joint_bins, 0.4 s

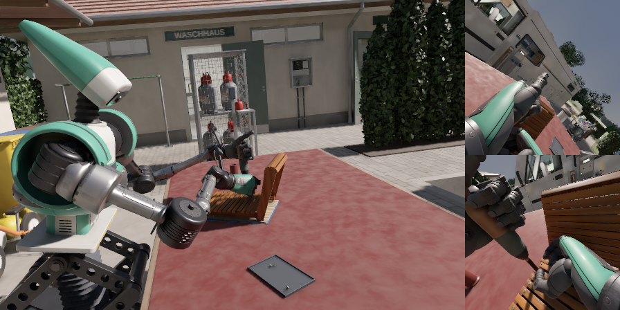R joints 66 6 -79 87 6 -50 124, 543 239 75, 15 81 -57, 98 -19 0, 12, tips 18 28 107, 17 66 108, 6 44 74, -10 40 66, -21 40 59. L joints 19 38 4 101 122 -51 11, 543 203 228, -2 -100 -1, -98 2 -18, 0, tips 65 -95 80, 22 -33 65, 5 -38 72, -11 -35 70, -28 -40 73. Torso joints 182. Base. Camera 361 -936 481, 11 97 -22, 99 -14 -9

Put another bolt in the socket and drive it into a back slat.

128 128 128 128 128 128 128 34 128 128 128 128 128 128 128 128 128 128 128 128 128 128 128 128 128 128 128 128 128 128 1 128 128 128 128 128 128 128 128 128 128 128 128 128 128 128 128 128 128 128
